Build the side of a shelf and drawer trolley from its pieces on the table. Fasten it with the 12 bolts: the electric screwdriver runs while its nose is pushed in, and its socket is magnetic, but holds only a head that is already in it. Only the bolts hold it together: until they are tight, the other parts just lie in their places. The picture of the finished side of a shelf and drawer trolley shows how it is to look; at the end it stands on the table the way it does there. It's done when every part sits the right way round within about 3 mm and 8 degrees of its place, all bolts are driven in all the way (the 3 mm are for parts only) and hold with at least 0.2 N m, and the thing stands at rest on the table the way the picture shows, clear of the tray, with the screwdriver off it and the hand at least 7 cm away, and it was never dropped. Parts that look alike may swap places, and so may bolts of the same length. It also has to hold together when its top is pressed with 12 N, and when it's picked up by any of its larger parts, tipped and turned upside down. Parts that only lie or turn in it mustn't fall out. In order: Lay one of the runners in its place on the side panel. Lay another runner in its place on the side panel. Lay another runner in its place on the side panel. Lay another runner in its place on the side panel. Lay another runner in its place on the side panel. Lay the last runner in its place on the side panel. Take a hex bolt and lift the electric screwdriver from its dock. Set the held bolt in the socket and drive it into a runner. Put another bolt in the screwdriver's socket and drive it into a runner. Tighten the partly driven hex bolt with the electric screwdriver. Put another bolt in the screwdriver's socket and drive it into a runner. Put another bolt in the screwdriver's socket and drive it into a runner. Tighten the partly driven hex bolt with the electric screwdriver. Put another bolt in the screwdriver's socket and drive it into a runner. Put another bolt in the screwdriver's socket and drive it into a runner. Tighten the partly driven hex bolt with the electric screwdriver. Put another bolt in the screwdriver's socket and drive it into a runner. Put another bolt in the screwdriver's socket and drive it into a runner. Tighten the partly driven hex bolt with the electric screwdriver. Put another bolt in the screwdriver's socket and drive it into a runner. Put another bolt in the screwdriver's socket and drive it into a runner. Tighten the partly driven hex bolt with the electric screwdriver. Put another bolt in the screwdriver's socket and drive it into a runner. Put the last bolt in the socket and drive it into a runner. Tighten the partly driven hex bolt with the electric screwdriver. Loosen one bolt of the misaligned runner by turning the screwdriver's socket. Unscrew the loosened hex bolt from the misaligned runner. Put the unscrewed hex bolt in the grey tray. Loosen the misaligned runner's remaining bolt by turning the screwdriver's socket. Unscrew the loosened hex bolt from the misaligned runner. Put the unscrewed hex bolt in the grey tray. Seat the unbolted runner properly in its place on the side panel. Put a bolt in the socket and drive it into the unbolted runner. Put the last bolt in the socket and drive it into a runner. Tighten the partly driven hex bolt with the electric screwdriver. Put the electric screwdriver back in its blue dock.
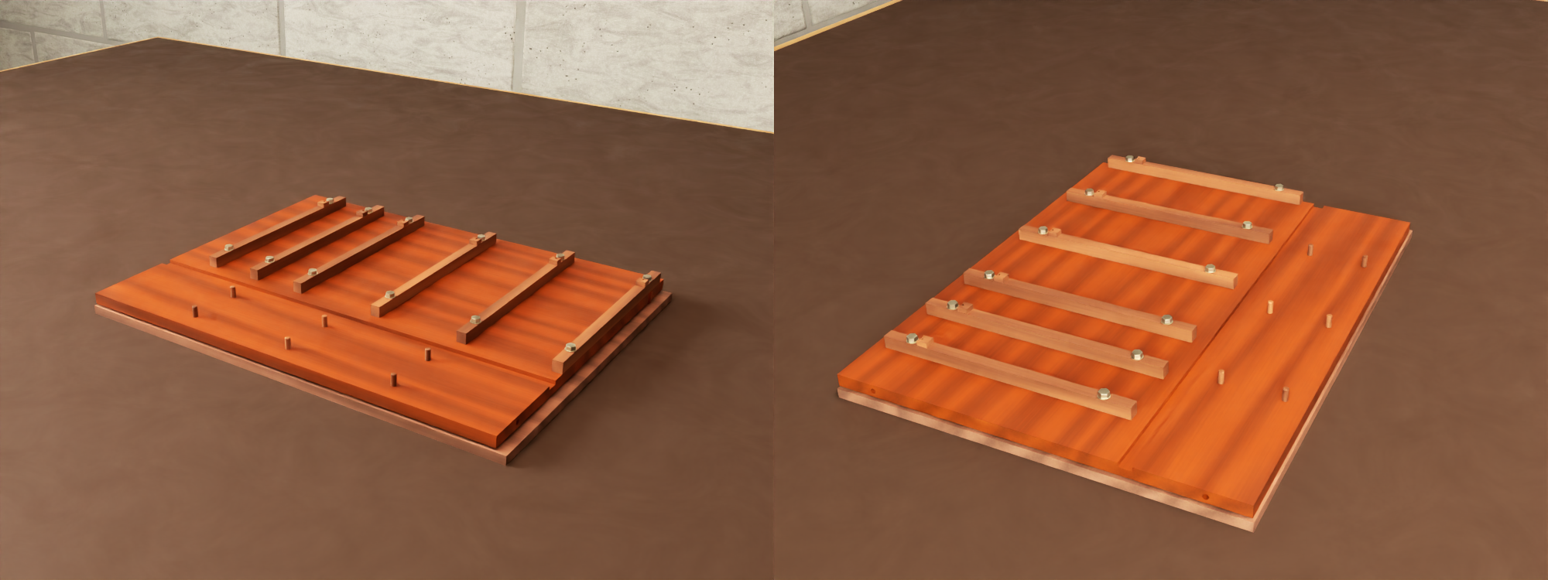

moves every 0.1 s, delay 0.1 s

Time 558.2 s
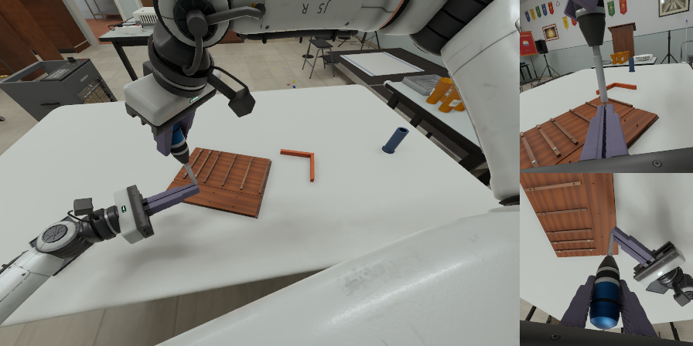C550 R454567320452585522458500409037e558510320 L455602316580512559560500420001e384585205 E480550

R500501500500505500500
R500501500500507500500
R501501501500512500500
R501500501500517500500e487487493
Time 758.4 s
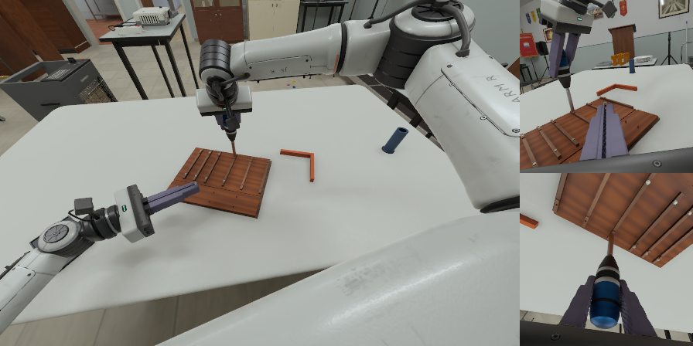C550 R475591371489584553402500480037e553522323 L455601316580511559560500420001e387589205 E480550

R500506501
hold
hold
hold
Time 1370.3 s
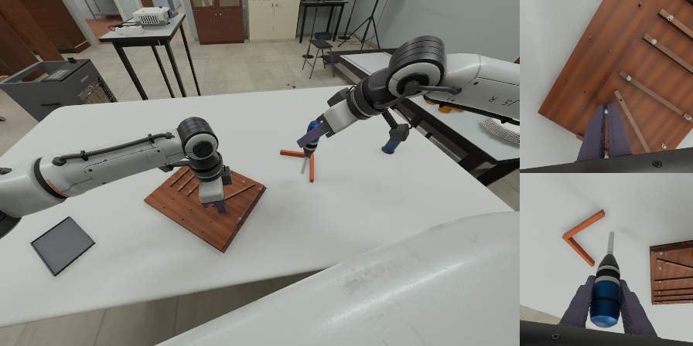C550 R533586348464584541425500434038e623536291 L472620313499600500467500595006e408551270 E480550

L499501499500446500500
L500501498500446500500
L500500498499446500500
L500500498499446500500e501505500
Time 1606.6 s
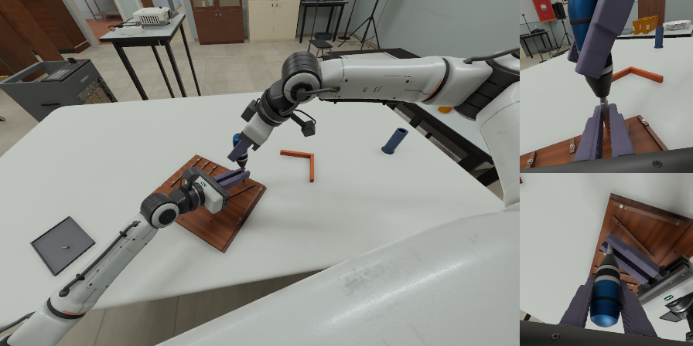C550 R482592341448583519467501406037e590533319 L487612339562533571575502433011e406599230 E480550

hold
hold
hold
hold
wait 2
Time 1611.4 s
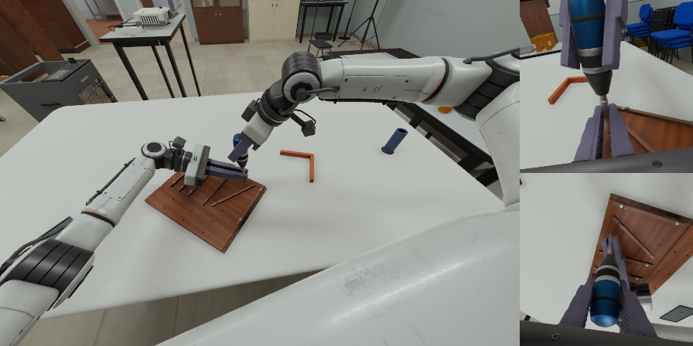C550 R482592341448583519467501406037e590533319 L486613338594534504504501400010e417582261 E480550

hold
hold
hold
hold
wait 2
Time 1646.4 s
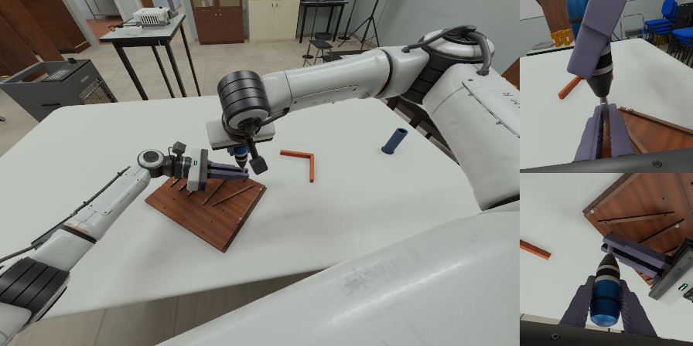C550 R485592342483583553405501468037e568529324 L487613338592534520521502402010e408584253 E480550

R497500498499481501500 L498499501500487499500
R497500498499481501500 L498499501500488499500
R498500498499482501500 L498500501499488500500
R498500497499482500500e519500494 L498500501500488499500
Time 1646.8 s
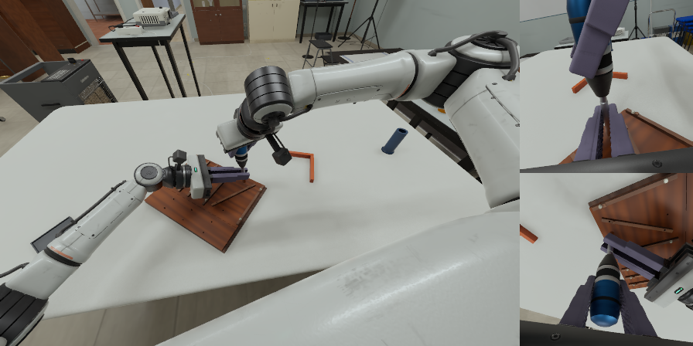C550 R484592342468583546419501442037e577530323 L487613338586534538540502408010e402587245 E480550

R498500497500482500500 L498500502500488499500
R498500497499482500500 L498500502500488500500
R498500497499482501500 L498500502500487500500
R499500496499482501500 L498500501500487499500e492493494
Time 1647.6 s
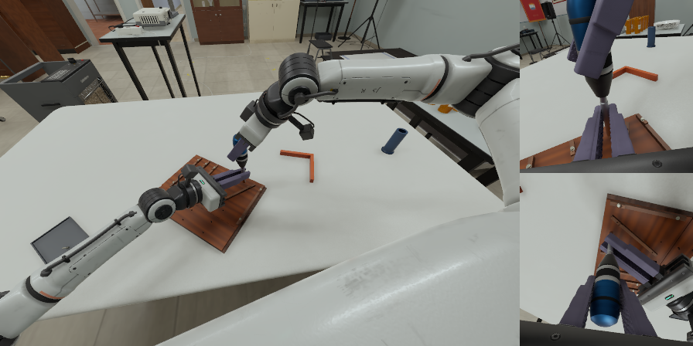C550 R482592341449583522463501407037e590532319 L487613339565534568572502430011e398590236 E480550

hold
R500500499499500501500
hold
hold
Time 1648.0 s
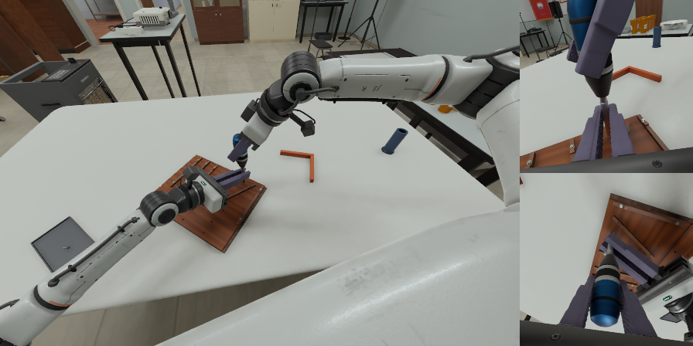C550 R482592341448583519467501406037e590533319 L487613339564534569573501432011e400593234 E480550

hold
hold
hold
hold
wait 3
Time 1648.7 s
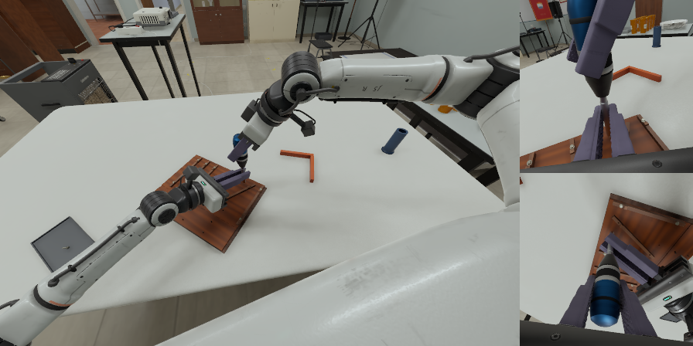C550 R482592341448583519467501406037e590533319 L487613339564534569573501432011e400593234 E480550

hold
hold
hold
hold
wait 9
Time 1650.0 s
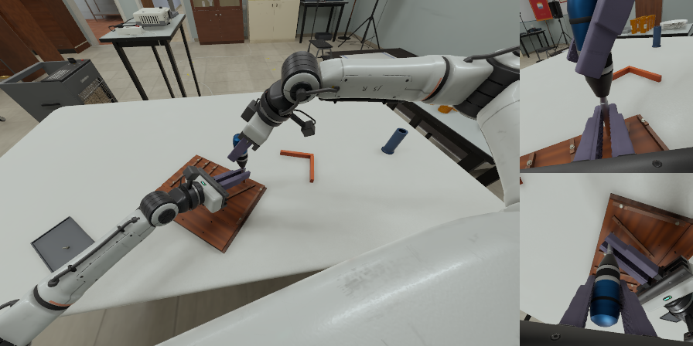C550 R482592341448583519467501406037e590533319 L487613339564534569573502432011e400593234 E480550

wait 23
R500500499499501500500
R500500500499507500500
R501500502499514501500
R502500502499518501500
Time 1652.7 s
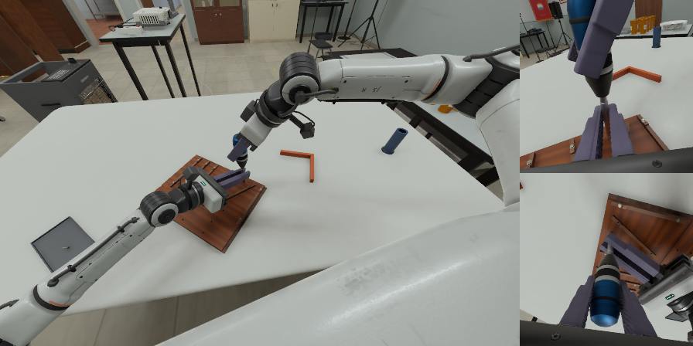C550 R482592341450583523460501408037e590532319 L487613339564534569573501432011e400593234 E480550

R502500502499519500500
R501500502499519500500
R502500502499519500500
R502500502499518500500
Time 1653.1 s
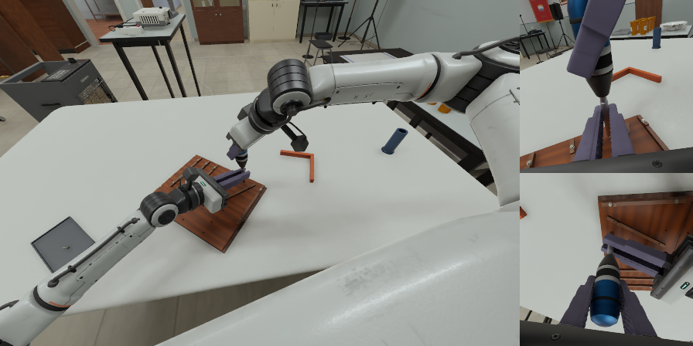C550 R483592342458583537435501424037e585531320 L487613339564533570573501432011e400593234 E480550

R502500502499518500500
R502500501499518500500
R502500501500518500500
R502500501500519500500
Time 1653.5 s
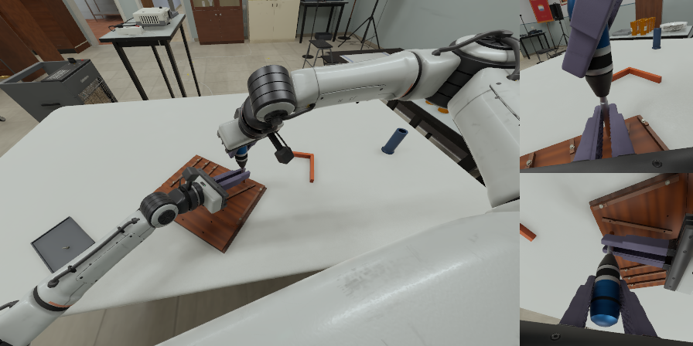C550 R484592342470583547416501445037e577530323 L487613339564533570573501432011e400593234 E480550

R502500501500519500500e479494503
R503500500500518500500 Le501501500
R503500500500518501500
R503500500499518500500
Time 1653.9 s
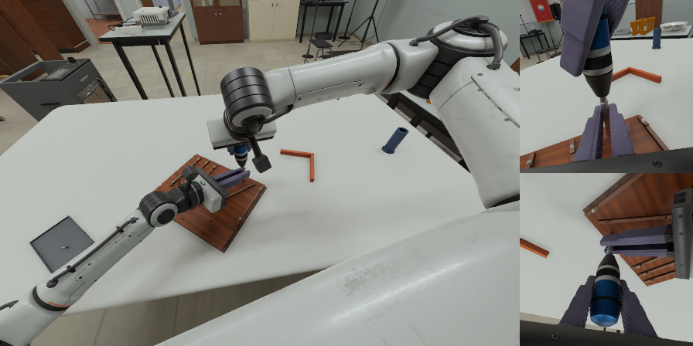C550 R485592342484583554404500471037e568527324 L487613339564533570573501432011e400594234 E480550

R502500500499518500500
R502500500500511500500
hold
hold
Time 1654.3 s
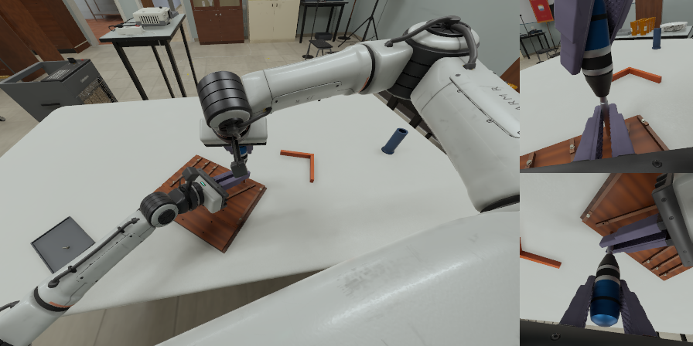C550 R486592342496583556400500492037e560527324 L487613339564533570573501432011e400593234 E480550

hold
hold
L499500500500500500514
L499500500500500500509
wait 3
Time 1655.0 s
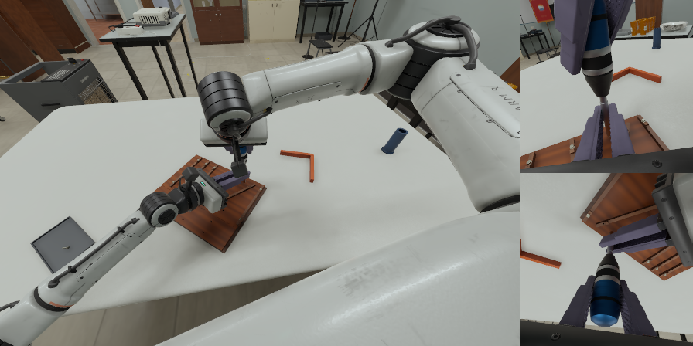C550 R486592342495583556400500491037e560527324 L487613339564533570573501432016e400593234 E480550

hold
L503500499500503500500
L503500498499509500500
L500501498499513501500e484473518
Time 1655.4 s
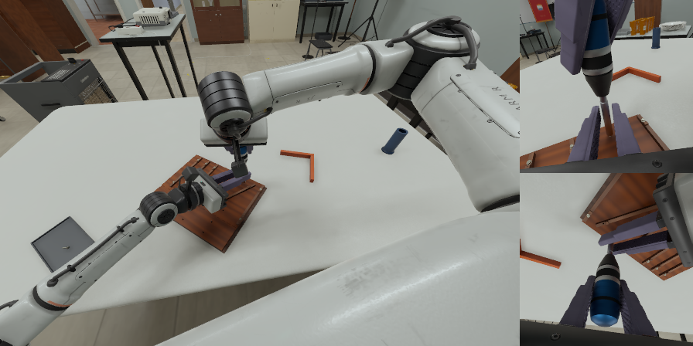C550 R486592342495583556400500491037e560527324 L487613339565533568572501431020e400592234 E480550

L498501499500514501500
L500501498500516500500
L502498498500517499500
L503498498500518499500
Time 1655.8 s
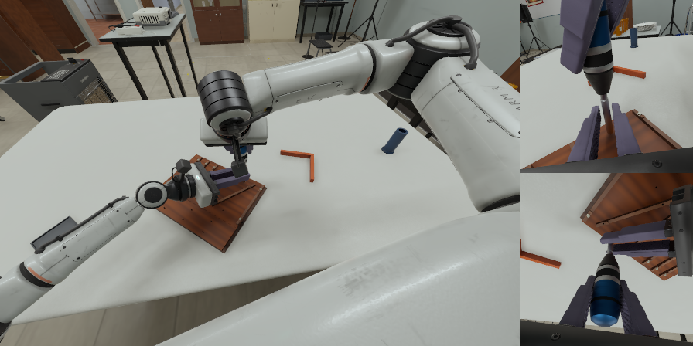C550 R486592342495583556400500491037e560527324 L486613339578534553556501417020e396585241 E480550

L502500498500518500500
L501500499500517500500
L501500499500516500500
L501500498500517501500
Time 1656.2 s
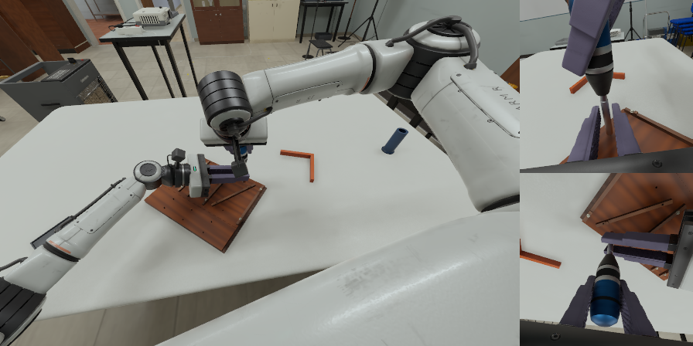C550 R486592342495583556400500491037e560527324 L486613338589533530532501405020e404585249 E480550

L501500498500517501500
L501500498500515500500
L500500498500509500500
hold
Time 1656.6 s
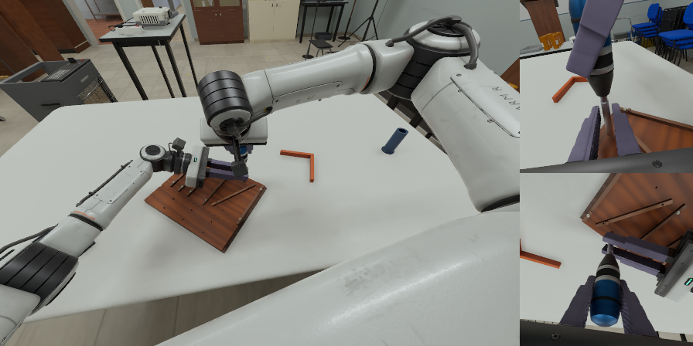C550 R486592342495583556400500491037e560527324 L487613338594533507507501400020e413580261 E480550

hold
L500501500500500501480
hold
L500500501500500500500
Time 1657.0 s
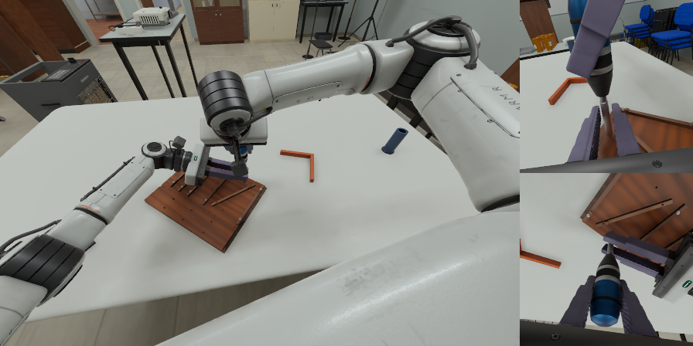C550 R486592342495583556400500491037e560527324 L486613338594534504504501400020e414579262 E480550

hold
hold
R500500499500501500500
hold
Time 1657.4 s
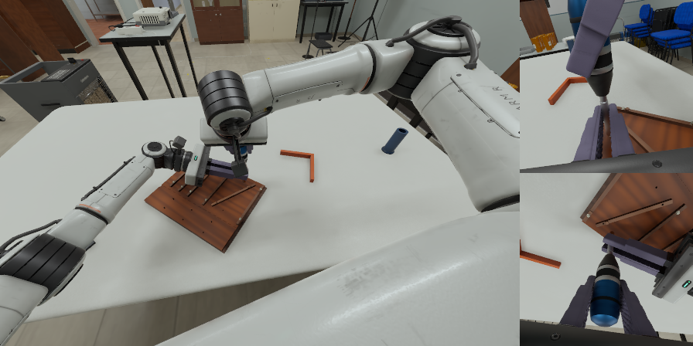C550 R486592342495583556400500491037e560527324 L486613338594534504504501400011e415579262 E480550

hold
hold
hold
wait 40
R499500500499496500500 L500500501500497500500
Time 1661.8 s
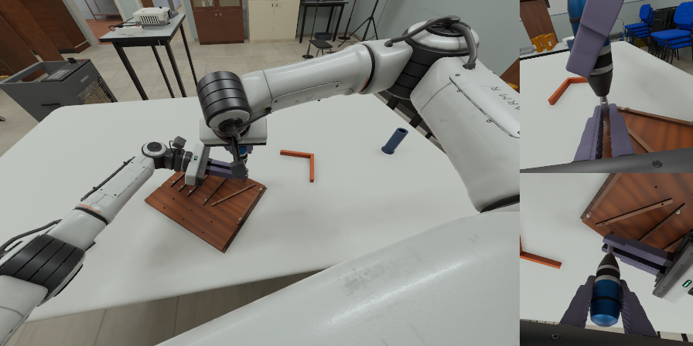C550 R486592342496583556400500492037e560527324 L486613338594534504504501400011e415579262 E480550

R498500500499489500500 L500500502500492500500
R497500499500483500500 L500500502500489500500
R497500499500481500500 L500500502500488500500
R497500499499481500500 L500500502499487499500
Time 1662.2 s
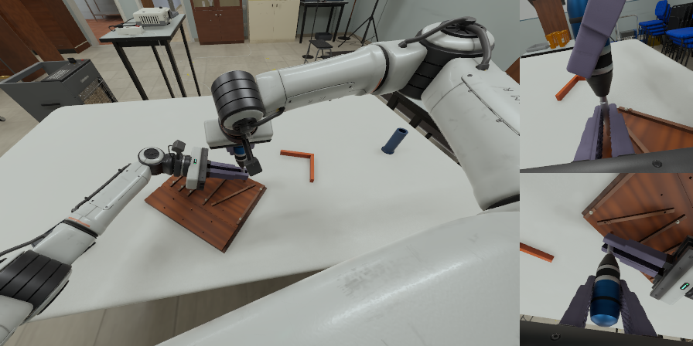C550 R485592342486583554404501473037e565527324 L487613338593534516517502401011e410582257 E480550

R497500499499482500500 L499500502500487499500e484506481
R497500498500482501500 L499500502500488499500
R497500498500482501500 L500500502500488499500
R497500498499482501500 L500500502500487499500
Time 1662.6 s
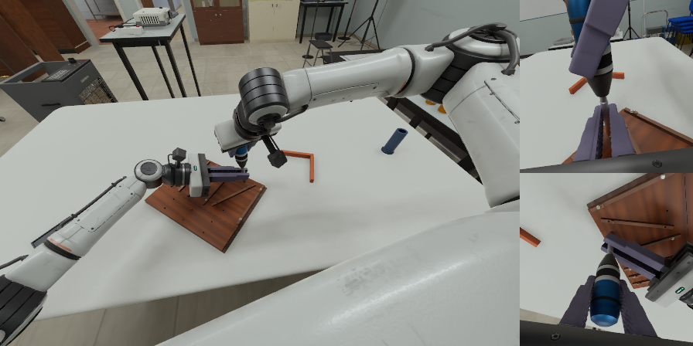C550 R484592342471583548415501447037e574528323 L487613338588534534536501407011e403585248 E480550

R498500498499481501500 L499500502500487499500
R498500498499481501500 L499500502500488500500
R498500498499482500500 L499501502500488500500
R498500498500482500500 L499501502500488499500
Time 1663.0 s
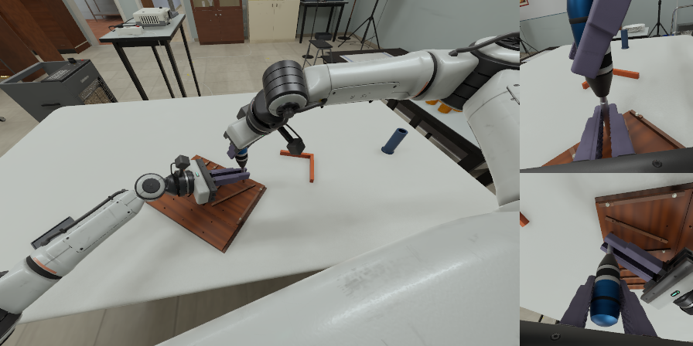C550 R483592342458583537434500425037e583530321 L487613339579535551554501416011e397585242 E480550

R499500497500482500500 L499501501501488499500
R499500497500483501500 L499500500501489500500e498505492
R499500497499483500500 L501500500500489499500e513527483
R499500498499485500500 L499500501500490499500e521536478
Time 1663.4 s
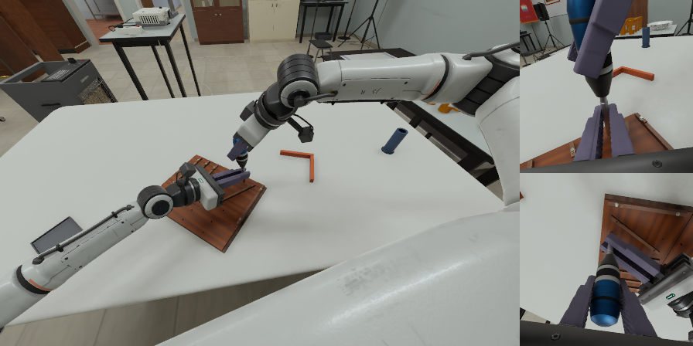C550 R482592341450583525457501410037e589532319 L487613339568534565568502427011e394584239 E480550

R500500499500492500500 L499500500501495499500
L499500500
R500500500499500500500 L499500500500500499500
hold
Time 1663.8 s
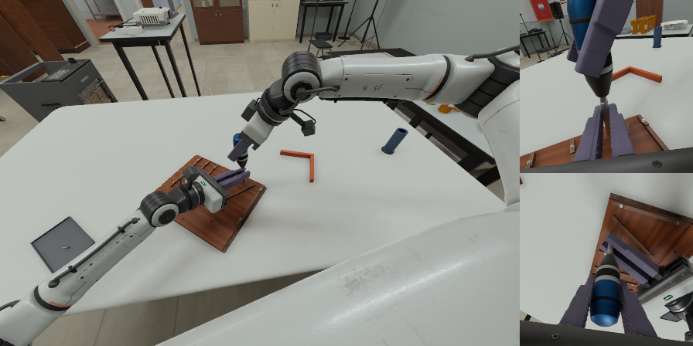C550 R482592341448583519467501406037e590532318 L487613339563534570574501432011e401593234 E480550

hold
hold
hold
hold
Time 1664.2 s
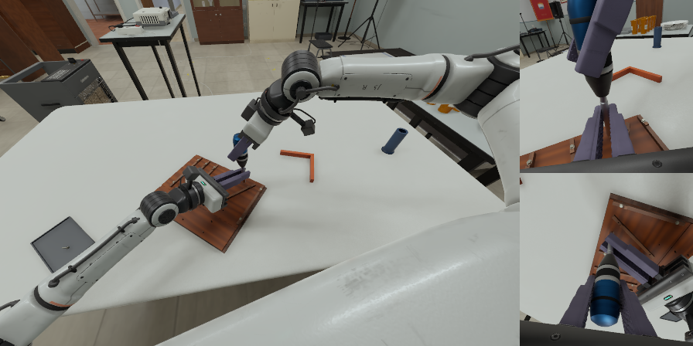C550 R482592341448583519467500406037e590532319 L487613339563534570574501432011e400593234 E480550

hold
hold
hold
hold
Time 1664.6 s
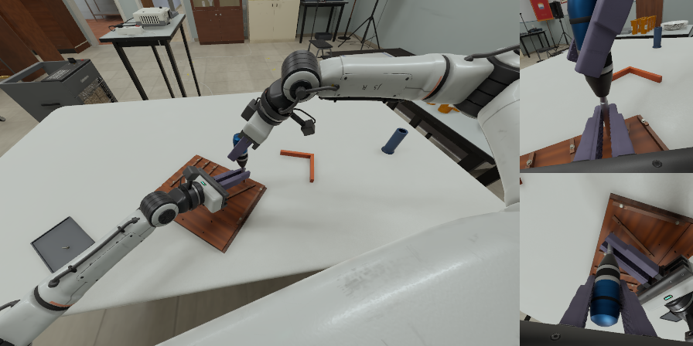C550 R482592341448583519467500406037e590532319 L487613339563534570574501432011e400593234 E480550

hold
hold
hold
hold
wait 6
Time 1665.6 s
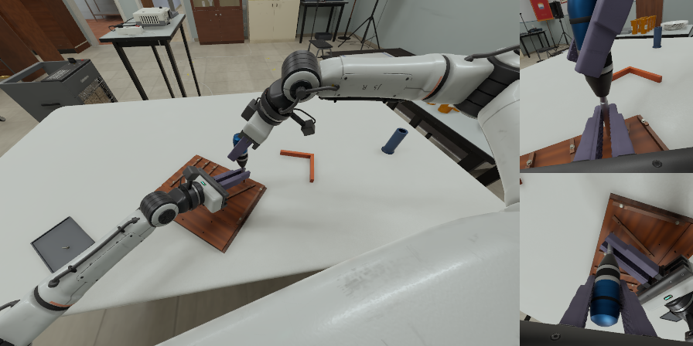C550 R482592341448583519467500406037e590532319 L487613339563534570574501432011e400593234 E480550

hold
hold
hold
hold
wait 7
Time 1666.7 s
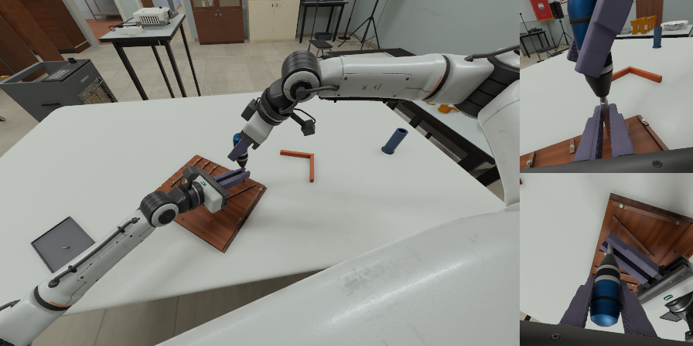C550 R482592341448583519467500406037e590532319 L487613339563534570574501432011e400593234 E480550

hold
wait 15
L499500500500500500515
L499500500500500500509
hold
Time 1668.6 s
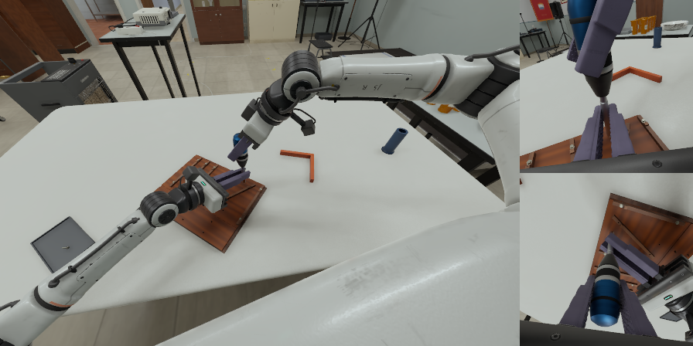C550 R482592341448583519467500406037e590532318 L487613339563534570574501432011e400593234 E480550

hold
hold
L502500499500504500500
L502501498500510500500e486478514
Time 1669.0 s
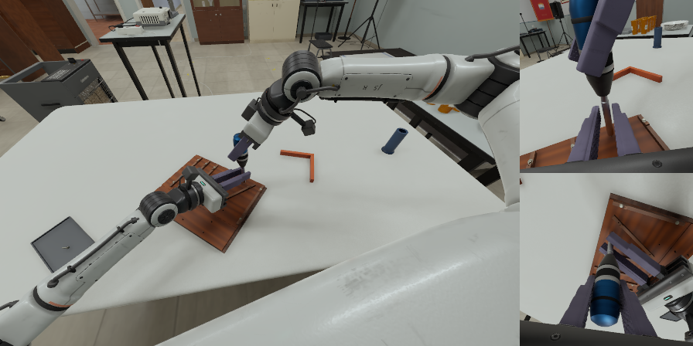C550 R482592341448583519467500406037e590532318 L486613339563534570574501432020e400593234 E480550

L500501499500513500500e487476516
L499500499500515500500
L500500498500517500500
L502498498500518500500
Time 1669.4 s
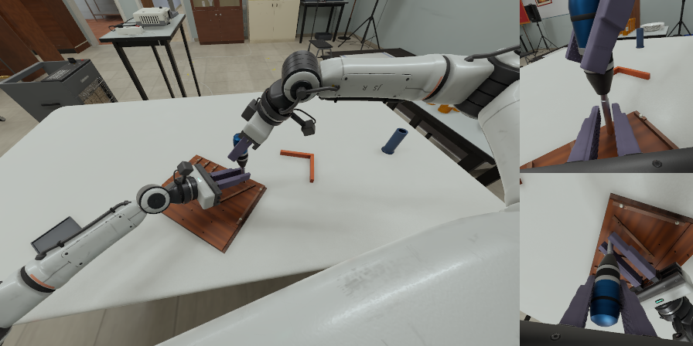C550 R482592341448583519467500406037e590532318 L486613339575534557560501420020e396585240 E480550

L503499497500518500500
L502499499500517500500
L502500499500517500500
L501500498500517500500
